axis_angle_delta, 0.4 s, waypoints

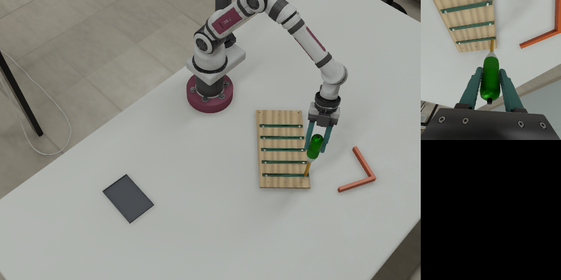R 464 -26 189, 19 -30 -94, 85 52 1, 35. Camera 769 -769 1345, -39 39 -83, 71 71 0

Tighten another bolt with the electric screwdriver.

position: 0.0 0.0 -0.5; gripper: 0.0
